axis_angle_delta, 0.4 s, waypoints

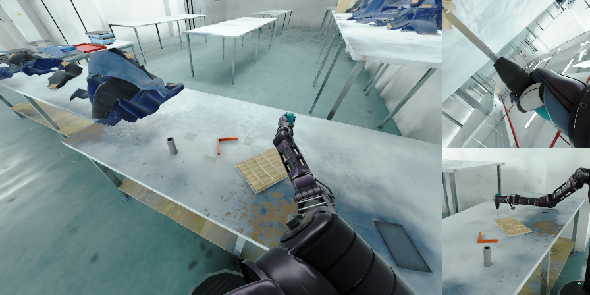R 442 -702 191, -9 -100 -2, 99 -9 -8, 0, tips 14 38 101, 17 44 103, 4 39 101, -9 39 100, -23 51 92. Base. Head -34 44. Camera 119 -50 631, 59 -40 -70, -56 -83 0

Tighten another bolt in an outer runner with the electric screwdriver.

position: 0.2 0.0 0.1; rotation: 0.99 -0.13 0.05 0.3; thumb: 0.5 2.0 -1.0; index: -0.1 -1.8 -1.0; middle: 0.0 0.0 0.0; little: 0.0 -0.1 0.0
base: 0.0 0.0 0.0
